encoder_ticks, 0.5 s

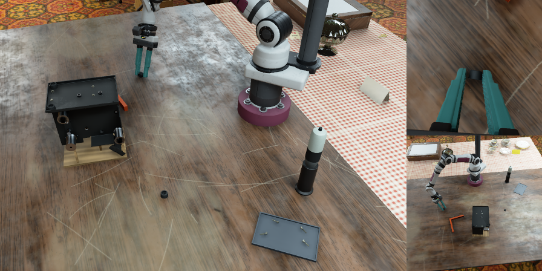R joints 102 58 80 14 61 40, 0 -467 16, 42 1 -91, 0 -100 -1, 23. Camera 1024 250 795, -68 -31 -66, -42 91 1
3212,2706,2957,2212,2745,2505,23

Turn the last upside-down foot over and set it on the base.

3002,2666,2992,1735,2645,3096,23
